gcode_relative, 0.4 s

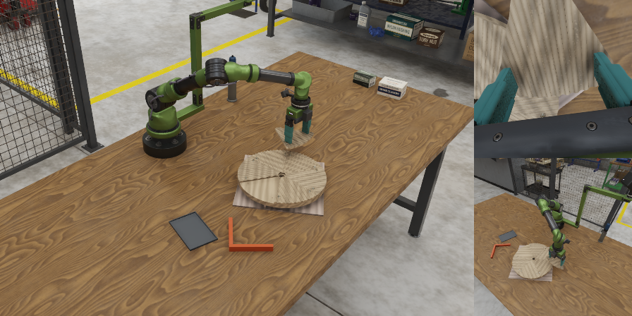R 423 277 105, 0 0 -100, 8 100 0, 89. Camera 1272 -1065 1079, -53 63 -57, 76 65 2

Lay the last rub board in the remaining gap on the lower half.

G91 G1 X13.3 Y-55.9 Z7.7 A0.1 B0.1 C-16.4 S93.4
